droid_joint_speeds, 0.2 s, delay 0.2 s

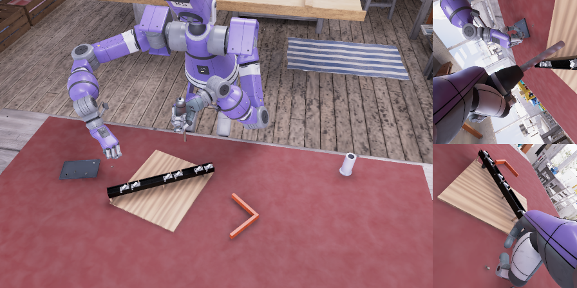R joints 98 63 -76 95 96 -50 -40, 549 -251 67, 10 -6 -99, 47 88 -1, 3, tips 18 34 107, 18 61 108, 7 43 74, -10 40 66. L joints 62 18 -21 131 33 -71 -75, 557 42 265, 97 0 -26, 3 100 8, 0, tips 36 -65 102, 20 -36 70, 5 -35 69, -10 -32 65. Torso joints 357. Base. Camera 1408 366 1082, -70 -16 -70, -21 98 -1

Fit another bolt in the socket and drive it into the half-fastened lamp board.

[-0.03, -0.04, -0.02, -0.12, 0.05, 0.03, 0.04, 0.97, 0.000, 0.000, 0.000, 0.000, 0.000, 0.000, 0.000, 0.000, 0.000, 0.000, 0.000, 0.000, 0.00, 0.00, 0.00, 0.00, 0.00, 0.00, 0.00, 1.00, 0.000, 0.000, 0.000, 0.000, 0.000, 0.000, 0.000, 0.000, 0.000, 0.000, 0.000, 0.000, 0.001, 0.000, 0.000, 0.00]
